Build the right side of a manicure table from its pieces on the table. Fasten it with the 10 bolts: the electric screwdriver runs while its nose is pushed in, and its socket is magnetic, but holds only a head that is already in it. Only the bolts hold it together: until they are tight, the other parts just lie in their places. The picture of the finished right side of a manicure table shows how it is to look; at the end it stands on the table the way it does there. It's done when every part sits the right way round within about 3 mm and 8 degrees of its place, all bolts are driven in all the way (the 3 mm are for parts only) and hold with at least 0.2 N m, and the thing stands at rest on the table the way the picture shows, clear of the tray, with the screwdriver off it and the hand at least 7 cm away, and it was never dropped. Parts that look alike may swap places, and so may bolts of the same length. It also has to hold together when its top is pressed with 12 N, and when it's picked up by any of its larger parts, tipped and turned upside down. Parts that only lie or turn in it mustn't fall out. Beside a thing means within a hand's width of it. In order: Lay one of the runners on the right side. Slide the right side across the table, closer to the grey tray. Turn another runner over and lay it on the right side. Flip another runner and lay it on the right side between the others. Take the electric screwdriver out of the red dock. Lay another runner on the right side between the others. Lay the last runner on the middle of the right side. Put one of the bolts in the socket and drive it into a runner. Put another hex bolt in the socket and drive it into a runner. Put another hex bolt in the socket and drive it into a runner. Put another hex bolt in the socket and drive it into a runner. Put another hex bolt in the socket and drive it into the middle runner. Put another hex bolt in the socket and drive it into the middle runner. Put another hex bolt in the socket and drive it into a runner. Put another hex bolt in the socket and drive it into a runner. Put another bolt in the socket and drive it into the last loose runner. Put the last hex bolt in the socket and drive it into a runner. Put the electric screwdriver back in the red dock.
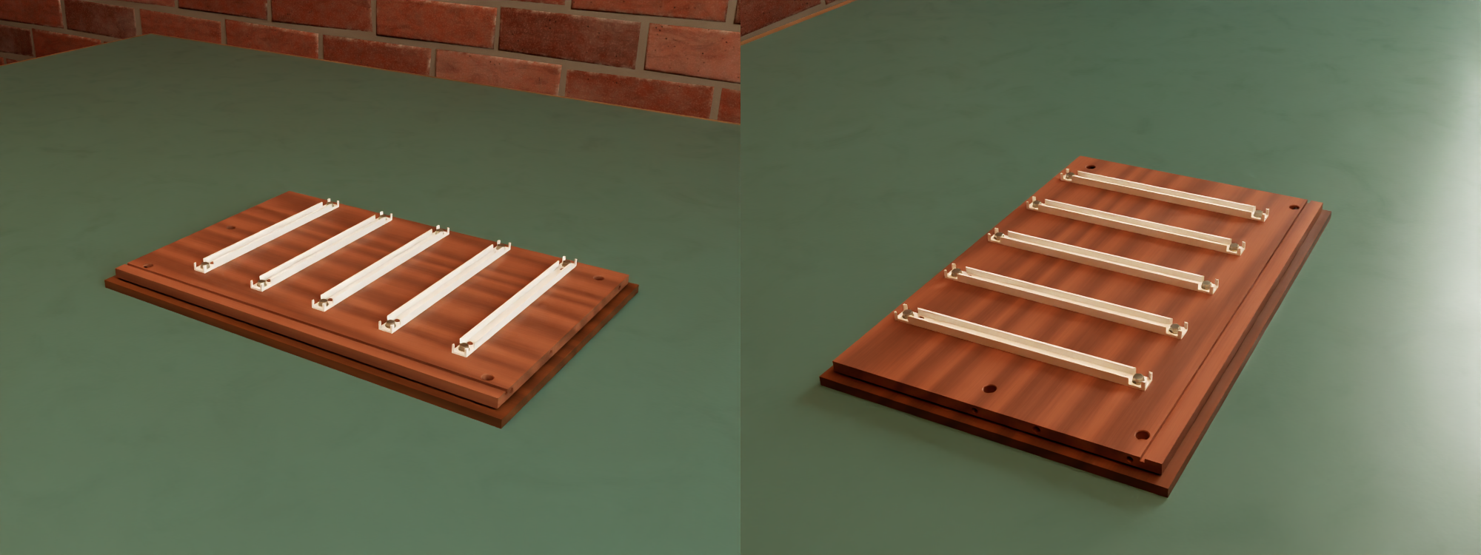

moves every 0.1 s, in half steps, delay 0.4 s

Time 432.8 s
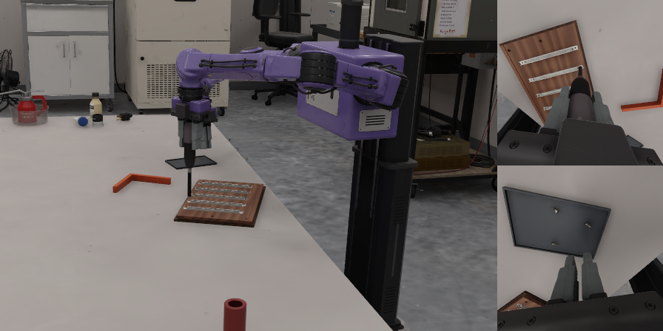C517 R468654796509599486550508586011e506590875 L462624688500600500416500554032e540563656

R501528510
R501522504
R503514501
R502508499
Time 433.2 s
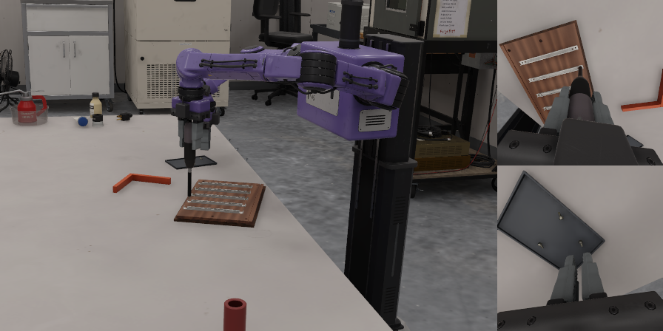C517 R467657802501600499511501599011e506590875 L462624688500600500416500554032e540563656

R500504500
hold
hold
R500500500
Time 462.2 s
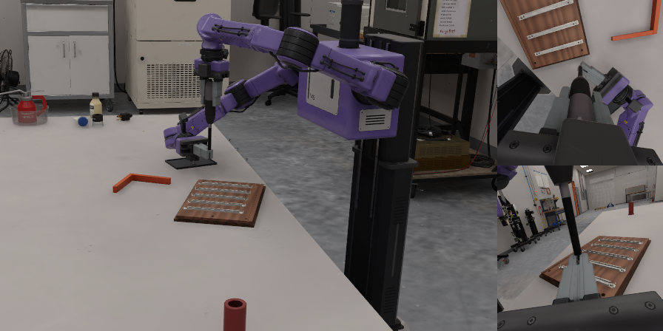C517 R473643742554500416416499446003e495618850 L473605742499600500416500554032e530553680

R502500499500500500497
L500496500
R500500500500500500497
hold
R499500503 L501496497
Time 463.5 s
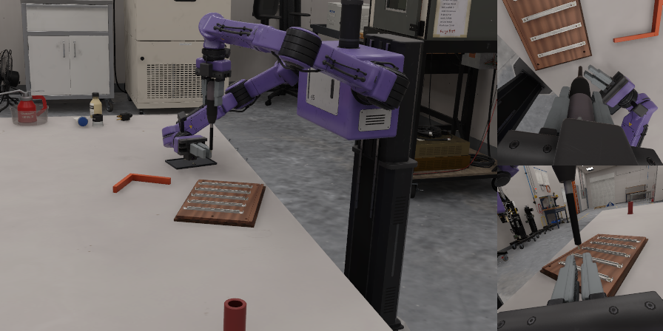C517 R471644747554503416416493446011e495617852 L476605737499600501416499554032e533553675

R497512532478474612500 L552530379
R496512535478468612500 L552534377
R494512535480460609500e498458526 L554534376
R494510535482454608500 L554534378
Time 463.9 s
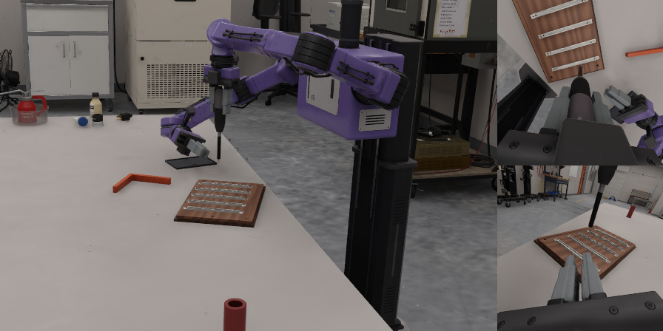C517 R469646752553522418435447445011e497614856 L483609720499600501416499554032e542554659

R494510535485448605500 L551534388
R496510535486442603500 L542538399
R496510535487436598500 L531536423
R497512537490430595500 L521534447
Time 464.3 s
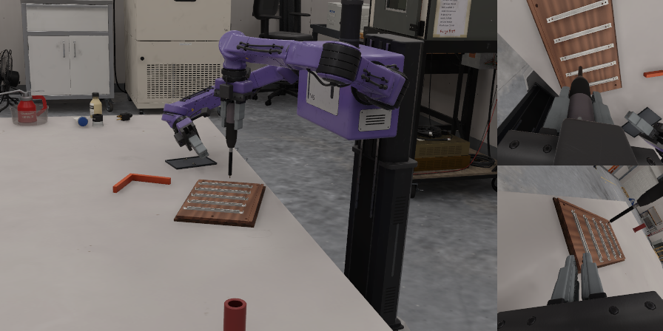C517 R468648758548544424493416446011e497608861 L492614700499600501416499554032e556558644

R495512537491424591500 L513524473
R493510538494420588500 L505516490
R493510538497416583500 L501508497
R493510538500412580500 L500504500
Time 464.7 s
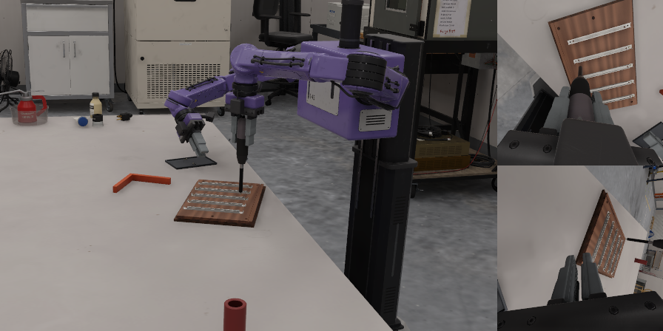C517 R468650764541565436558427464011e498604864 L499621685499600501416499554032e568562637

R493508538502408575500
R491508538505404570504
R491508538510402564500e497498499
R491508538512398559497
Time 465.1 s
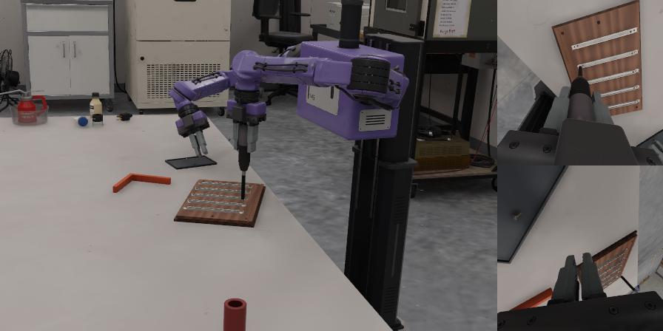C517 R466652770531581451594466504011e498601865 L499623684500600500416499554032e569563636

R493506538515396554500
R491504538517394549500e496504495
R492504540521394542500
R493506538523396535500
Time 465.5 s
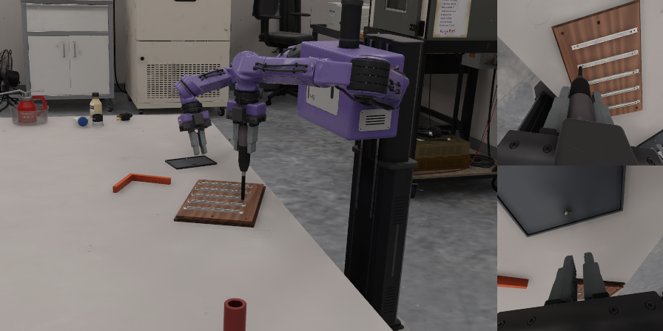C517 R465653777520593469582501557012e497600865 L499623684500600501416499554032e569563636

R493514531523410526500
R495522525521428521500e497514490
R498530515514452512500
R500532508509472508500
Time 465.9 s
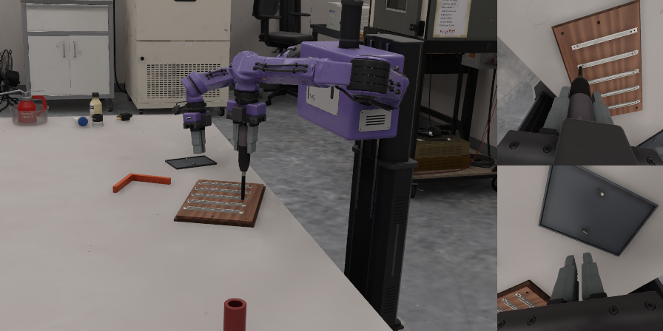C517 R463654783508599489532508594011e497600864 L499623684500600501416499554032e569563636

R501528504
R501520502
R501510502
hold
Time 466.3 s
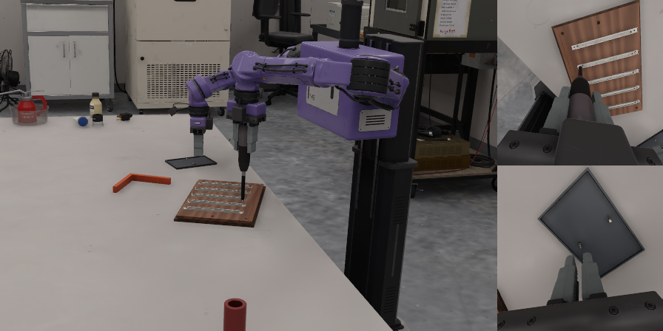C517 R462658786500600500497500600011e497602863 L499623684500600501416499554032e569563636

hold
R500500500
hold
hold
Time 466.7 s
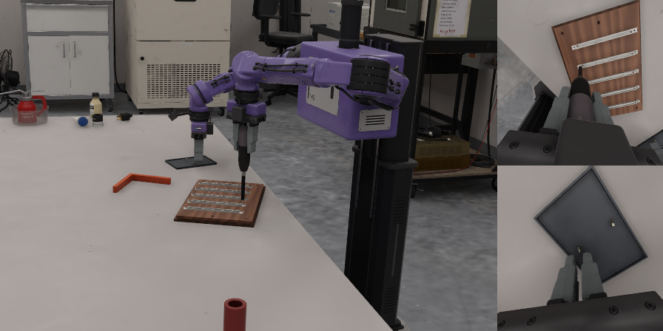C517 R462661787500600500496500600011e497603863 L499623684500600501416499554032e569563636

hold
hold
hold
hold
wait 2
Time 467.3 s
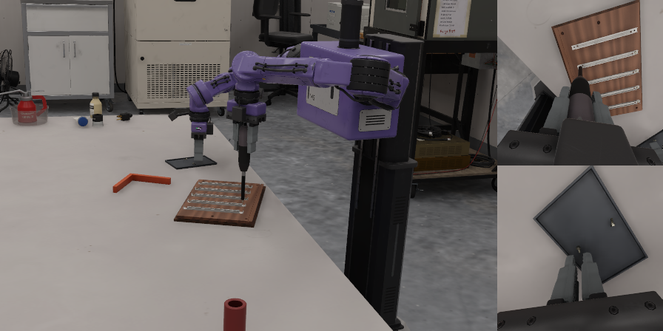C517 R462661787500600500496500600011e497603863 L499623684500600501416499554032e569563636

hold
L502500499
R496502499 L504502501
R489504499 L505506503
R481508500 L506508505
R475512500 L503510503
R473516500 L503510503
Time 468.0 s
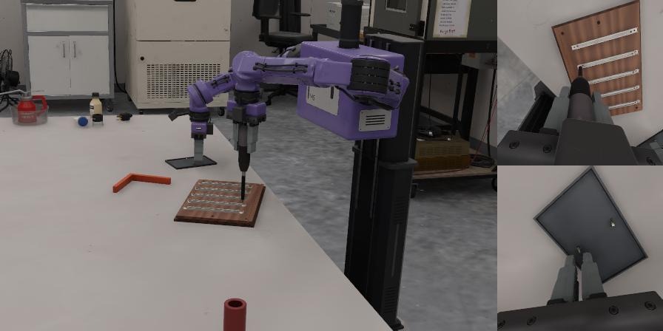C517 R462661787500600500496500600011e497603863 L499624684500600501416499554032e569563636

R475518501 L503508501
R482516502 L503506501
R490514501500500500500 L500504500
hold
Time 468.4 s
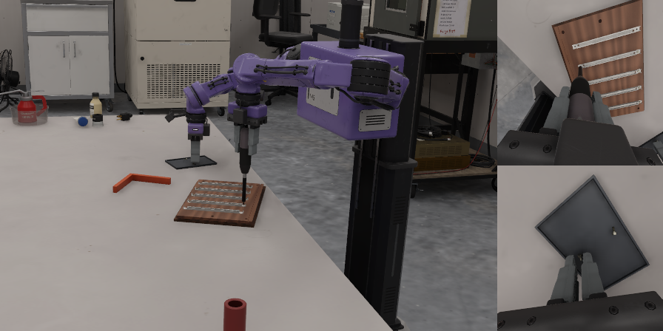C517 R459663787500600500496500600011e496604862 L500625684500600500416499554032e569563636

R500506500
hold
hold
hold
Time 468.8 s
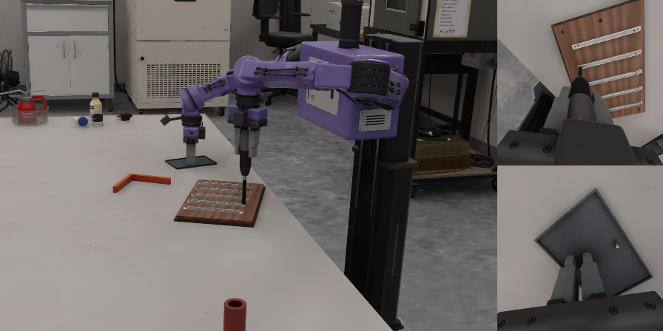C517 R456666787500600500496500600011e495605860 L500627684499600500416499554032e569564636

hold
hold
hold
R502502499500500500497
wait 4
R500504500500500500497
hold
hold
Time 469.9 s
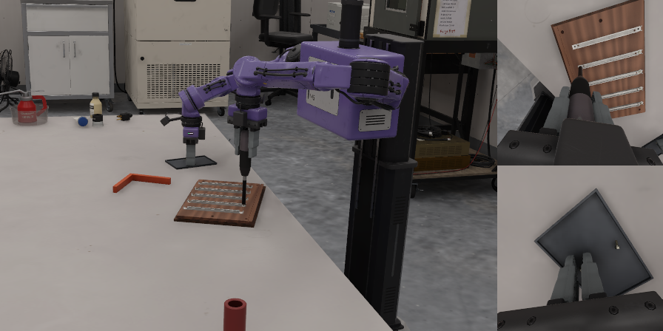C517 R456666787500600500496500600007e495605860 L500627684499600500416499554032e569564636

hold
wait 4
L501498502499500498500
hold
hold
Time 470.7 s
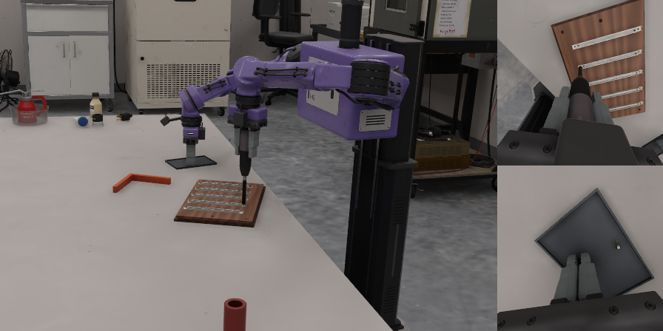C517 R456666786500600500496500600006e495605860 L500627684499600501416499554032e569564636

hold
hold
hold
hold
hold
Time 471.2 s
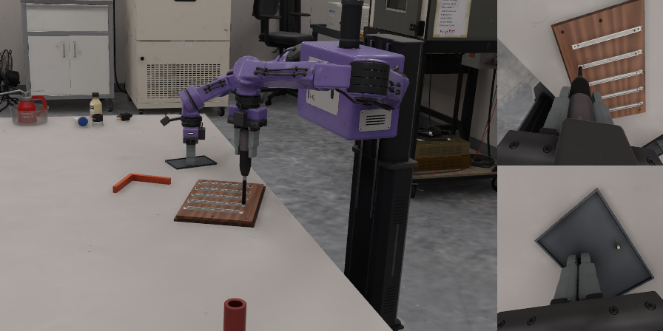C517 R456666786500600500496500600006e495605860 L500627685499600500416499554032e568564636

hold
hold
hold
hold
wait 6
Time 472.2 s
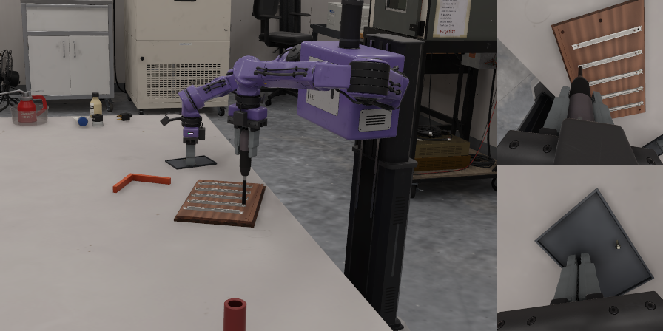C517 R456666786500600500496500600006e495605860 L500627685499600500416499554032e568564636

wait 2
R501502502
R501498502
R499494503
R496488508
R493484513
R491490518 L502498499
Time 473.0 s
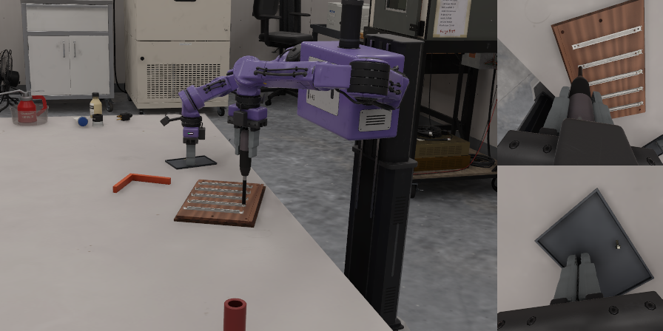C517 R456666786500600500496500600006e495605860 L500627685499600500416499554032e568564636

R491502518e506502506
R493510513
R495514506
R499508503
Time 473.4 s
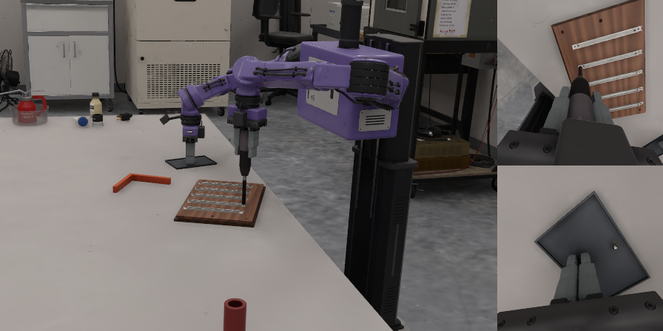C517 R455664788500600500496500600006e496604862 L500627685500600500416500554032e568564636

R500506500500500500504
R503502501
hold
R503500501
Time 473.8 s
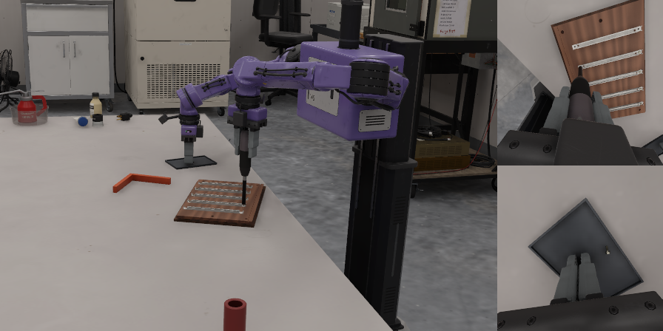C517 R454665790500600500496500600006e496605862 L500627684500600500416499554032e569564636

R504498501
R513498500
R520496502
R523496501
R525498500
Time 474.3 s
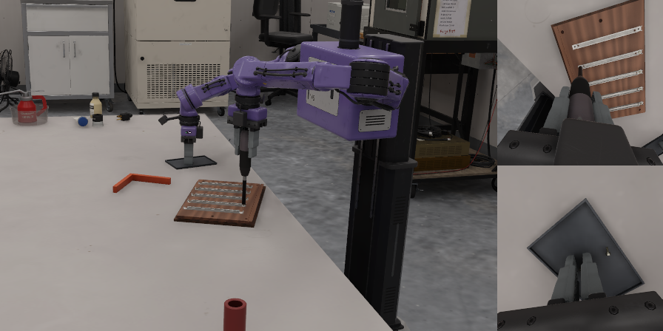C517 R454666790500600500496500600010e496605862 L500627684500600500416499554032e569564636

R523502501
R521504502
R517504501
hold
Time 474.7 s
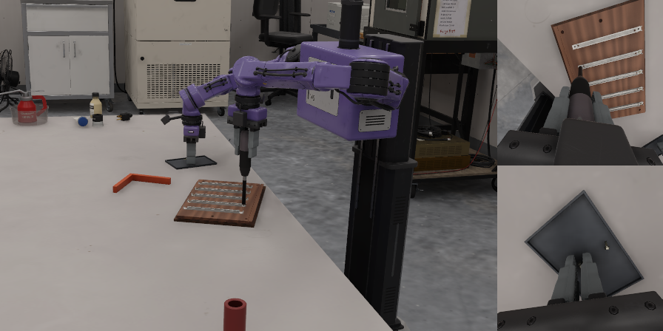C517 R457665790500600500496500600010e497604864 L500627684500600500416499554032e569564636

R506502498
hold
hold
hold
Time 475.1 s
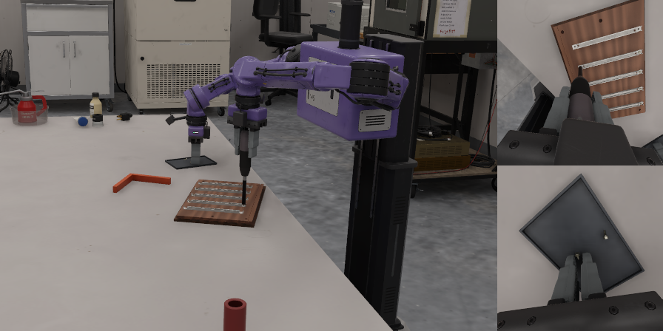C517 R460666790500600500496500600010e498603865 L500627684500600500416499554032e569564636

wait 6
R502502499500498500497
hold
hold
R501502502500500500497
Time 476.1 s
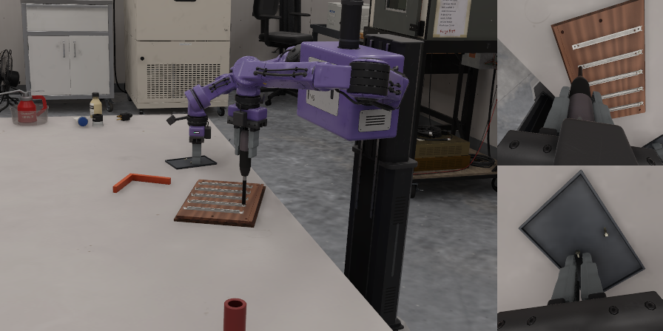C517 R461666790500600500496500600010e498603865 L500627684500600500416499554032e569564636

hold
hold
hold
hold
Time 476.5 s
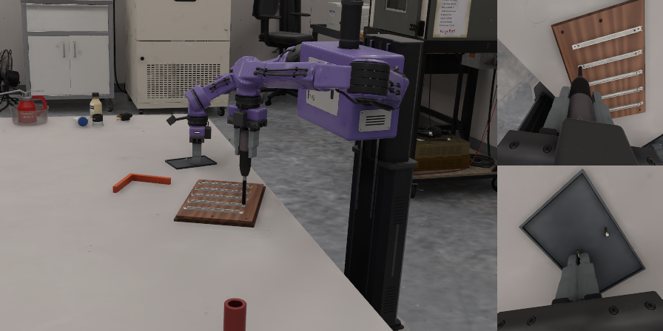C517 R461666790500600500495500600002e498603865 L500627684499600500416499554032e569564636

R500502500500500500509
hold
hold
hold
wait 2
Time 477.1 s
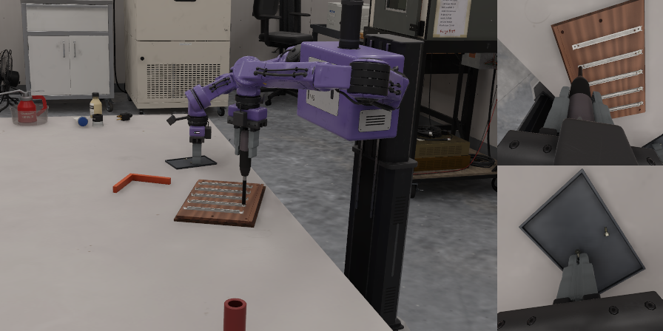C517 R461666790500600500495500600002e498603865 L500627684499600500416499554032e569564636

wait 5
R501500502
R501492502 L503500501
R500480500500502500500 L503504501
R501464497500506500500 L503508501
R505454494497516499500e498492501 L503512501
R508460485494534494500 L503516501
R511472474491556490500 L502516499
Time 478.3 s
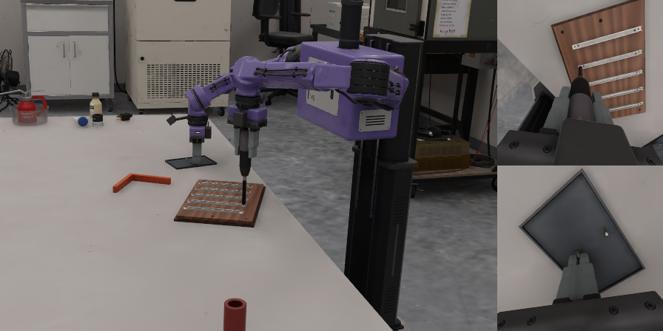C517 R461665790500600500495500600003e498603865 L500627685499600500416499554032e569564636

R515486460487580485500 L502516499
R519494452485598479500e493504492
R521498445485608473500
R522498443486612469500
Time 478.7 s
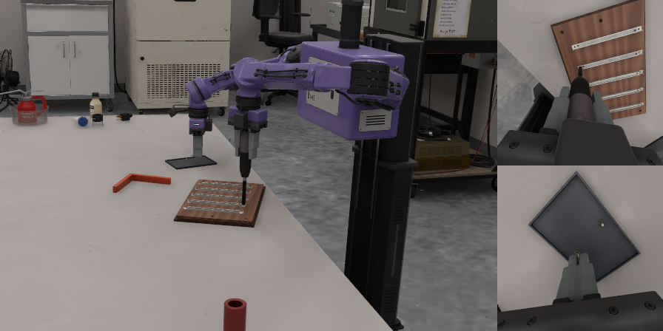C517 R462658788502600497512503599003e498601865 L500628685499600500416499554032e568565636

R521498441489612466500e494508487
R523498440492612463500 Le497512497
R523498440493612458500
R523498440496610453500
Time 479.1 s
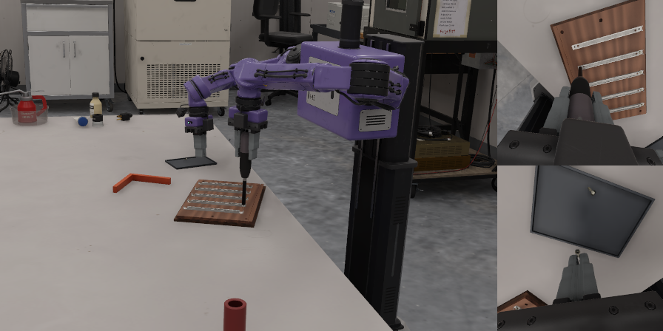C517 R466657780510598485567505574003e496602863 L500628685499600500416499554032e568565636

R521498441499608450500e492510488
R521498441500606446500
R522498443503604442500
R523496445506602439500e495512489
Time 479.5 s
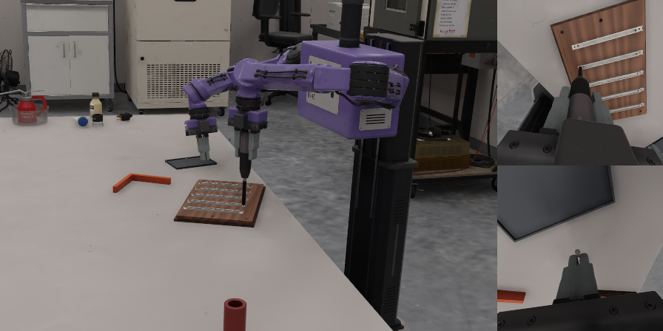C517 R470657770518594472597487518003e495603861 L500628685499600500416499554032e568566636

R523496445508600437500
R524496442510596432500
R522496443511594429500e493512483
R522494443513592427500
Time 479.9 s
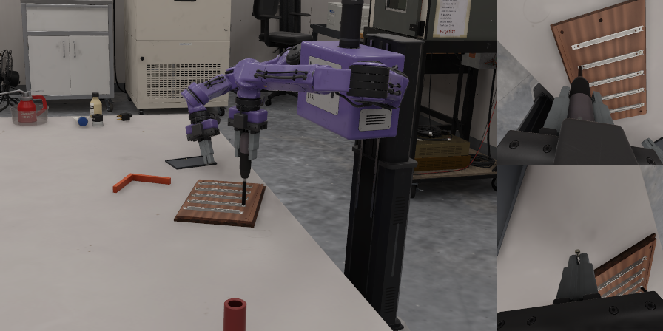C517 R474657760526587459581457460003e493604859 L500629685499600500416499554032e568566636

R524496442515590422500
R522496443517586419500e494514481
R523496445520582416500
R523496447521578414500
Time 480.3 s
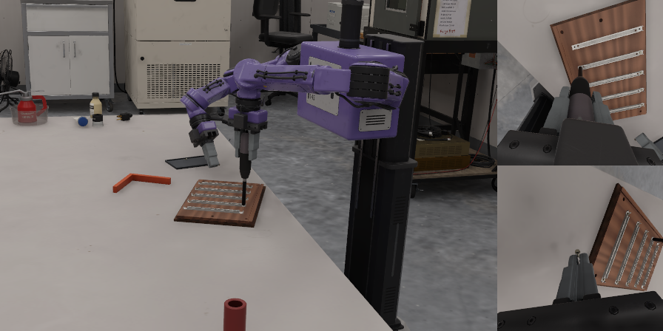C517 R478656751534578448526439425003e492606856 L500629685499600500416499554032e568566636

R524496449523576413500e494514481
R522498449522568416500
R518508457520558424500
R514518464516544438500
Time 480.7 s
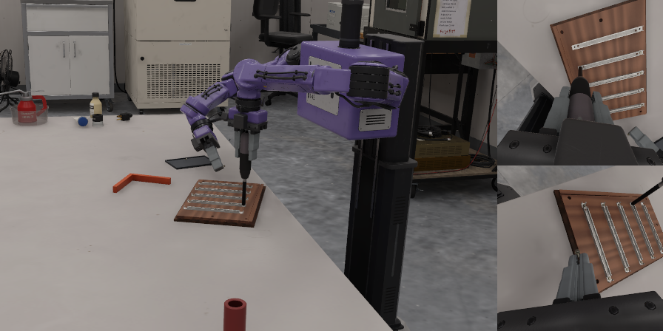C517 R482655741541567438459452422003e491608852 L500629685499600500416499554032e568566636

R507526477512528458500
R503528484507516477500e503520489
R502522493
hold
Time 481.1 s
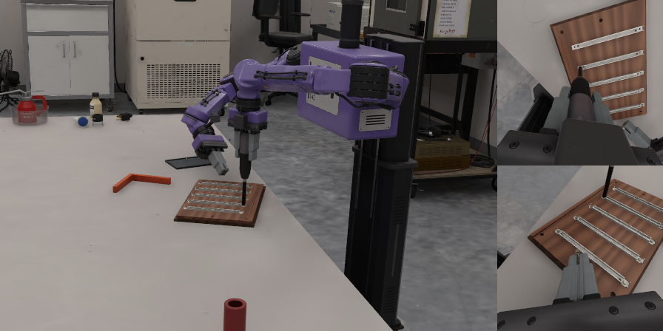C517 R485656734545556430420490440003e490611849 L500629685499600500416499554032e568566636

hold
R500502500500500500500
hold
hold
